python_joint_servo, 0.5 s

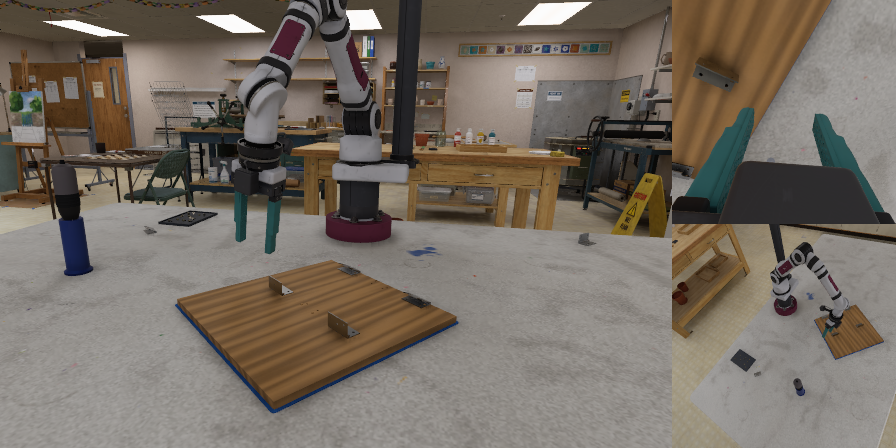R joints 11 39 96 -30 61 -4, 383 -122 86, -16 -15 -98, -25 -95 19, 52. Camera 1015 151 295, -95 -20 -26, -21 98 2
arm.servo_j([0.198, 0.688, 1.682, -0.520, 1.071, -0.070])
arm.gripper.move(0.052)

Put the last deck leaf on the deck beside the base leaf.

arm.servo_j([0.497, 0.658, 1.708, -0.222, 0.986, 0.080])
